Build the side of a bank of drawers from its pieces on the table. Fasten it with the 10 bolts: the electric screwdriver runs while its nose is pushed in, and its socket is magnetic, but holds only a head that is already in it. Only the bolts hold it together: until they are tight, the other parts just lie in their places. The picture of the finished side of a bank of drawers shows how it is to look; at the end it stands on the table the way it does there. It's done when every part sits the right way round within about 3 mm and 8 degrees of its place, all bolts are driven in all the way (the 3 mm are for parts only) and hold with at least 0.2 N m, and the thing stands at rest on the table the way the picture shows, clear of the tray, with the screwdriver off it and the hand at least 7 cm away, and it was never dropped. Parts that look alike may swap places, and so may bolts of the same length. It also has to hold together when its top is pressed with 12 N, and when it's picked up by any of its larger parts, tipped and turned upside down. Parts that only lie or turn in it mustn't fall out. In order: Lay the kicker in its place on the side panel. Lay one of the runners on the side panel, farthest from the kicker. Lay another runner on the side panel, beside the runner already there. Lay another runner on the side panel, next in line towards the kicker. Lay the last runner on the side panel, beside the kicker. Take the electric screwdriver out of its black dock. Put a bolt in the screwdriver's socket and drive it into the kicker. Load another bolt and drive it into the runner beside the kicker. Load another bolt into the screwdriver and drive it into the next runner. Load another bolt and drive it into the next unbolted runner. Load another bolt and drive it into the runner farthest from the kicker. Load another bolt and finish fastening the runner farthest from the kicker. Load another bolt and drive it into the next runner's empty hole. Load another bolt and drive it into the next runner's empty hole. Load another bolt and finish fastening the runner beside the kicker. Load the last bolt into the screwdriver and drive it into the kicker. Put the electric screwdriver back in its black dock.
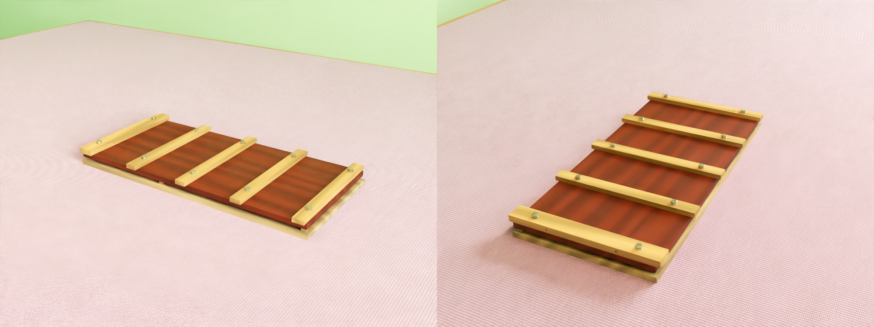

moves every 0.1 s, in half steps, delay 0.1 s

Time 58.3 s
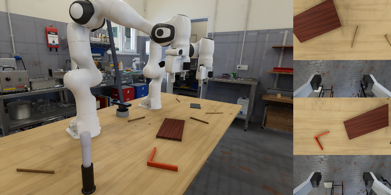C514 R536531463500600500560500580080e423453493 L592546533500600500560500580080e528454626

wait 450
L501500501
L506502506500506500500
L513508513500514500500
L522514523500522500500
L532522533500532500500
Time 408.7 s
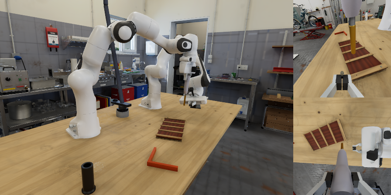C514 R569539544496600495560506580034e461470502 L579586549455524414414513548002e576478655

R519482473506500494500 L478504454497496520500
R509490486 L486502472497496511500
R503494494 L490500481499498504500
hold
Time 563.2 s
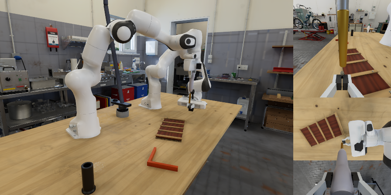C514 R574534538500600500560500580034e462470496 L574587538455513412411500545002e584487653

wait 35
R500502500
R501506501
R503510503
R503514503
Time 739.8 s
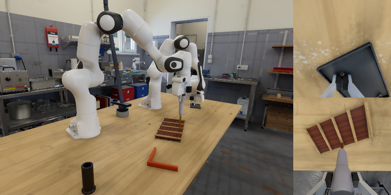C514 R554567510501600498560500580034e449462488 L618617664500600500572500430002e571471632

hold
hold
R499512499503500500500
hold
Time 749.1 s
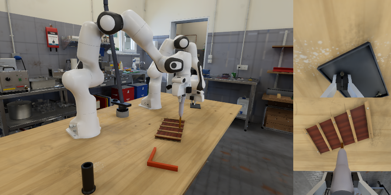C514 R554568510501600498560501580034e450462488 L618616664500600500571500430002e570470632

R524504533484500513500 L496464484496486504500
R526506536483500514500 L493458476493478507500
R528508540481500515500 L488456462490468510500
R528510540483500514500 L482456450487458513500
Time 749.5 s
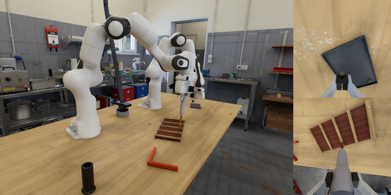C514 R557568515493599487560515579034e459468490 L617610662498600498577500436002e562465631

R525512537484498513500 L477460439483448517500
R524512536484498513500 L475462429481442521500
R519508529489500508500 L473468423481438524500
R515500521493500504500 L474472422483438528500
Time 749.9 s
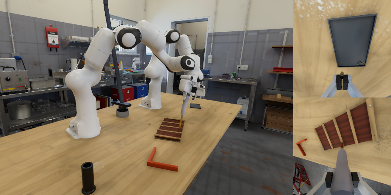C514 R563570523479593470556536574034e471478495 L612600648490598484596505471002e550459634

R510482510500500500500 L473474420483438531500
R501466501503500497500 L471474419484440532500
R501458501506500494500 L473474418487440535500
R503464503507500496500 L476474418487442538500
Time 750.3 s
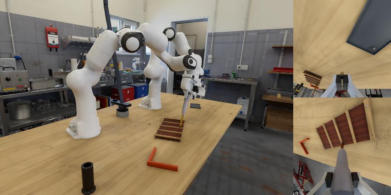C514 R565567525478592468556538574034e472480497 L606595631481592466596525516002e542456638

R507456507510500493500e485484487 L477476419490444541500
R511436514516500487500 L477478419491446542500
R517416526523500483500 L476482418491448545500
R522406537527500482500 L473486418491448548500
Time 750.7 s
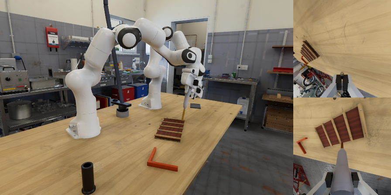C514 R567557527485596476558528577034e468475495 L601590614473583451569552550002e539455638

R526410541524500482500 L473488418494450551500
R528424543521500485500 L474488419495452552500
R522446531517500489500 L474490419497456554500
R517464520511500492500 L473492418497458557500
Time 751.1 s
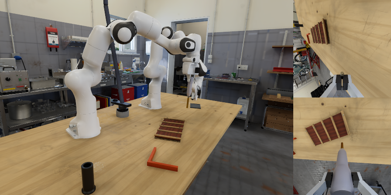C514 R572539536497600494560507580034e463471495 L595587597466569436523572566002e541456635

R508482511506500494500 L471494416498460558500
L471496416499462559500
L471498416501466561500
L471500416501468564500
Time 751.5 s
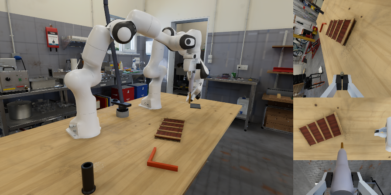C514 R574534539501600499560500580034e462470495 L589585579460553425471570565002e544457628

L473502415502472565500
L476504415502474565500e526526441
L476506418501478564500
L473510420501480561500
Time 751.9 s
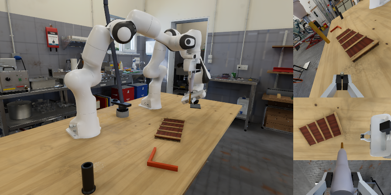C514 R574535538501600499560500580034e462470495 L583585561456535417429544556002e549462617

L474510428502484554500
L475506432502488545500
L479504445501492533500
L482506456501494521500
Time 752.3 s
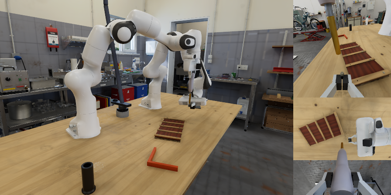C514 R574535538501600499560500580034e462470495 L577587545455518413412510547002e553468607

L488504470500496511500
L490502481
L497500491
hold
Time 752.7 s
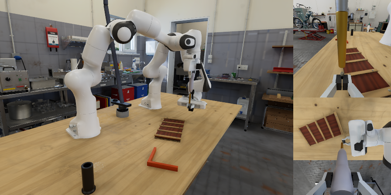C514 R574535538501600499560500580034e462470495 L574587538455514412411500545002e554469604

L500500500
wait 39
R500500500
R500504500
R500510500
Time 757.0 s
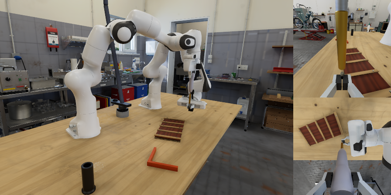C514 R574535538501600499560500580034e462470495 L574587538455514412411500545002e554469604

R500514500
R499514499
R499512499
R500508500
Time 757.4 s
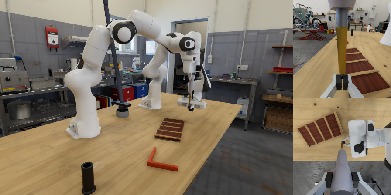C514 R574538538501600499560500580034e462470494 L574587538455514412411500545002e554469604

R500504500
R500502500500480500500
R500502500500446500500
R501502501500422500500
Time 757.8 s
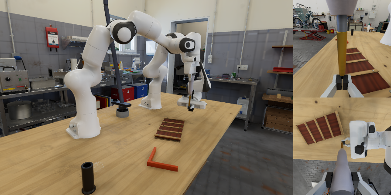C514 R574539538502600499550500586034e463470494 L574587538455514412411500545002e554469604

R501502501500418500500
R500500500500418500500
R500500500500418500500e506506480
R500500500500418500500
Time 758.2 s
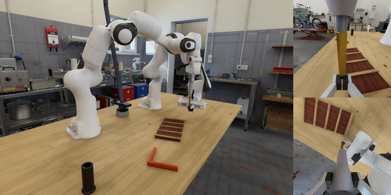C514 R574539539502600500490500599034e463471492 L574587538455514412411500545002e554470604

R500498500500418500500
R500498500500462500500
R500500500500530500500
R500498500500574500500
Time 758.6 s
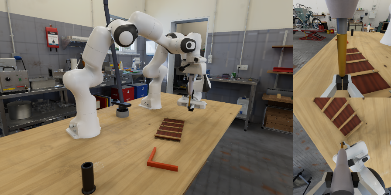C514 R574539539501600501453500588034e465472489 L574587538455514412411500545002e554469604

R501498501500582500500
R501498501500580500500
R501498501500580500500
R500498500500580500500
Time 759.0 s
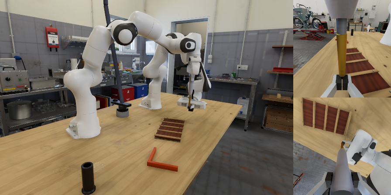C514 R574539539501600500513500599034e464471492 L574587538455514412411500545001e554469604

R500498500501580499500
R497500500501560499500
R499500501500526500500
R501500501500504500500
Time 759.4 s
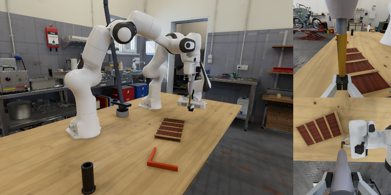C514 R574539539502600500559499581034e463470494 L574587538455514412411500545001e554469604

hold
R500500500
hold
hold
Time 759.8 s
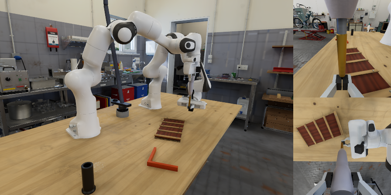C514 R574539539501600499559500581034e463471495 L574587538455514412411500545002e554469604

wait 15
L500500500500500500514
L500500500500500500512
hold
hold
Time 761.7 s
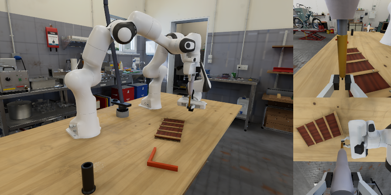C514 R574540539501600500559500581034e463471495 L574587538455514412411500545015e554470604

R501498499500502500500 L500500500
hold
R500498500
hold
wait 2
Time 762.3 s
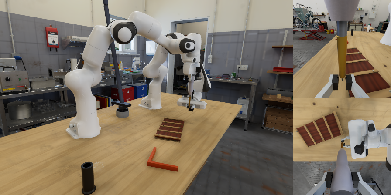C514 R574540539501600500560500580034e463471495 L574587538455514412411500545014e554469604

hold
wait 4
R500498500500502500500
hold
hold
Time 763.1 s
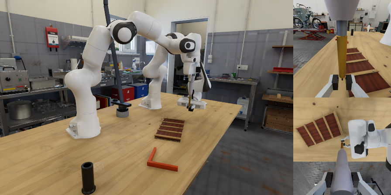C514 R574540539501600500560500580034e463471495 L574587538455514412411500545014e554469604

hold
hold
hold
hold
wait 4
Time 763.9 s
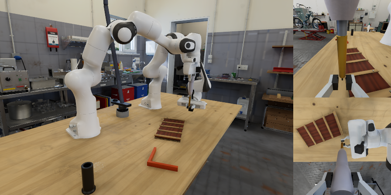C514 R574540539501600500560500580034e463471495 L574587538455514412411500545014e554469604

hold
hold
hold
hold
hold
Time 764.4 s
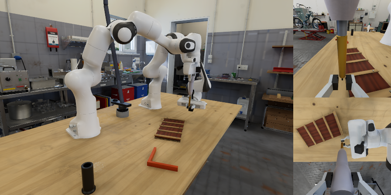C514 R574540539501600500560500580034e463471495 L574587538455514412411500545014e554469604

hold
hold
hold
hold
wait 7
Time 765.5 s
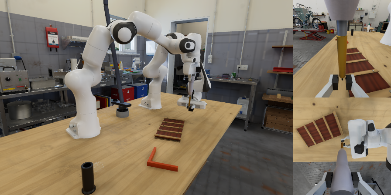C514 R574540539501600500560500580034e463471495 L574587538455514412411500545014e554469604

hold
hold
hold
hold
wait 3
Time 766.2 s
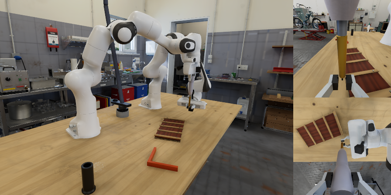C514 R574540539501600500560500580034e463471495 L574587538455514412411500545014e554469604

hold
hold
hold
hold
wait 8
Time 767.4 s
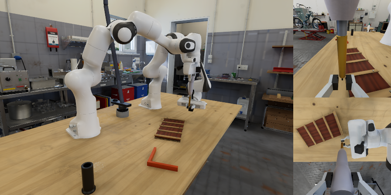C514 R574540539501600500560500580034e463471495 L574587538455514412411500545014e554469604

hold
hold
hold
hold
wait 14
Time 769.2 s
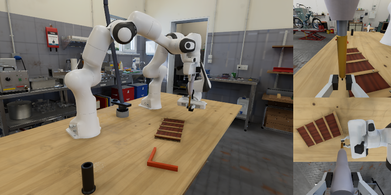C514 R574540539501600500560500580034e463471495 L574587538455514412411500545014e554469604

hold
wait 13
L501500501
R500498497 L503498506
R497500494 L507496513
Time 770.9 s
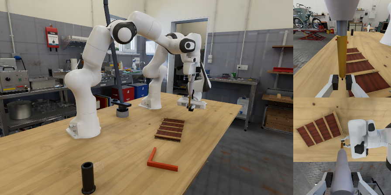C514 R574540539501600500560500580034e463471495 L574587538455514412411500545014e554469604

R490502487 L511494520500502494500
R482508481 L517494531499502487500
R469514474 L521494541497504477500
R458524468 L525496551498508466500
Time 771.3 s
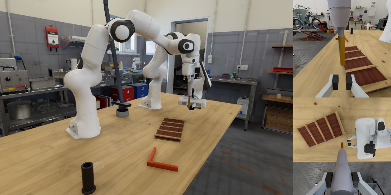C514 R571541535501600500560499580034e461469494 L576586544455516412411506546014e554468606

R452532465 L528496560496512453500
R452542468 L529496564495514446500
R461546474 L530498563495518438500
R473546481 L530500563497522433497
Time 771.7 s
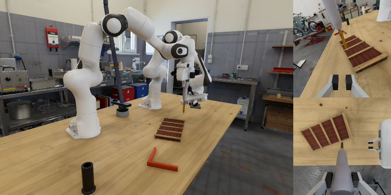C514 R562549529502600500560499580034e452463493 L582585556456529415424538552014e552464613

R486542491e506504489 L529502561498526432507
R494536497 L530504560497530433500
R499526499 L529504561498532435500
R500514500 L529506564499534436500
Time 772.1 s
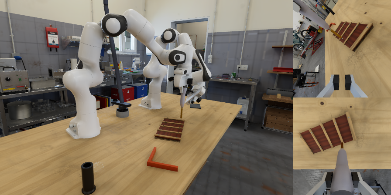C514 R559558527501600499560500580034e452464491 L589586570459548422464570562011e548460621

L530508563499538436500
R500500500 L532510561499542439500
L532510561502544442500
L530510563503544443503
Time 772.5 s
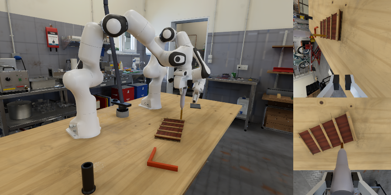C514 R559560527501600500560500580034e453464491 L595587583464564433517576563011e545458627

L528510563503548446500
L529512564505550448495
L530514563505552451500
L529516561506554452500
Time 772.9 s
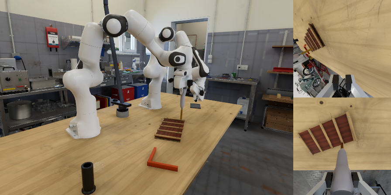C514 R559560527501600500560500580034e453464491 L602590597471579446566558548007e543457631

L528518560509558455500
L528518560512560458500
L529520561512560461500
L530524560512560463493
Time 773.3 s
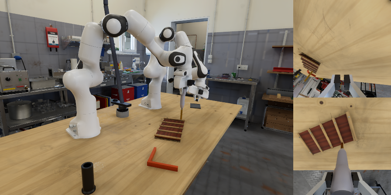C514 R559560527501600500560500580034e453464491 L608593610479590462595529515007e543457632

L532526558515562466500
L532526558515564469500e523512475
L529526558517566472500
L529530558517564475500
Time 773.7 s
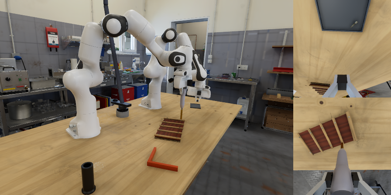C514 R559560527501600499560500580034e453464491 L615598623487597478595506470000e547458629

L525534554517562478500
L521536550519556482500
L516536540517546486500
L514534531513536490500
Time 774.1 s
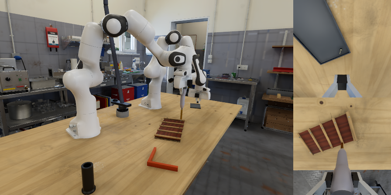C514 R559560527501600500560500580034e453464491 L620605634496600494573499431000e554462624

L510530521510526493500
L507524513506516494500
L503518506503506497500
L500512503
